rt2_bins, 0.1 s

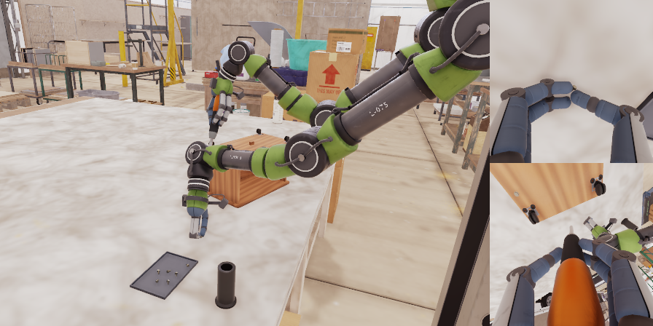R 703 -123 282, 1 49 -87, -81 52 28, 19, tips 0 -19 145, 12 18 146, -12 17 147. L 643 126 -1, -1 0 -100, -24 97 0, 0, tips 0 8 127, 12 -7 129, -12 -7 129. Base. Camera 247 913 565, 30 -89 -35, -94 -33 4

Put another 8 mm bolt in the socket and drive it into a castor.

0 128 128 128 128 128 128 247 128 128 128 128 128 128 128 128 128 128 128 128 128 128 128 255 128 128 128 128 128 128 128 128 128 128 128 128
